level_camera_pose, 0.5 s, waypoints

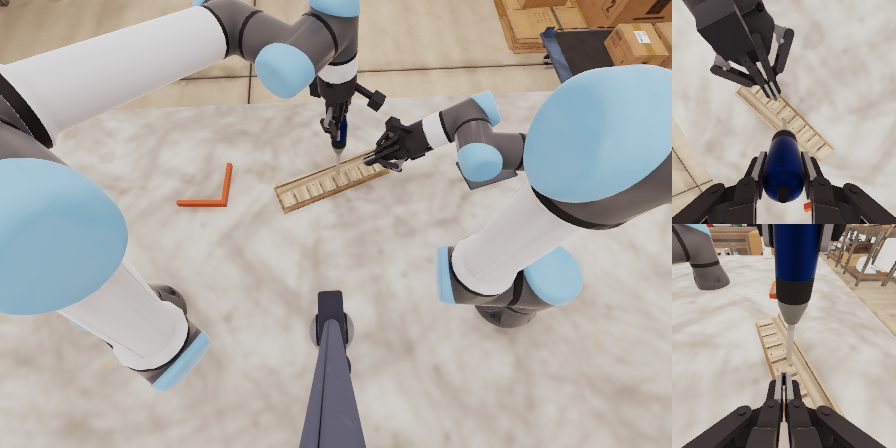R 92 727 509, -82 57 -4, -5 0 100, 2. L 5 609 516, 3 100 -1, -36 0 -93, 36. Camera 841, 0 91 41, 100 0 0
R523682377418557496495500600002 L501652379503600499464500407036

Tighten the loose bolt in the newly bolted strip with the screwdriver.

R523682377418557496495500600000 L502653379503600499464500407026
